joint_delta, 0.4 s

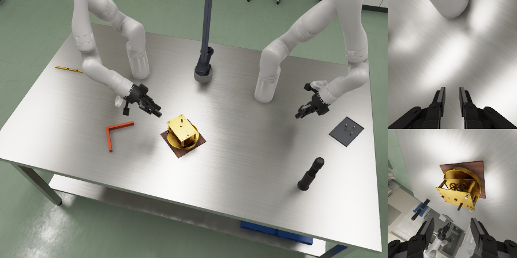R joints -25 32 -30 125 -59 42 -3, 404 -108 179, 2 78 -63, -79 -37 -48, 60. L joints -63 28 6 127 -19 50 -135, 208 506 95, 6 -42 -91, -61 70 -36, 24. Camera 1139 258 1235, -54 -15 -83, -25 97 -1

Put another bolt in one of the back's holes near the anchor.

R500500500500501500499500 L440517506430550460619500
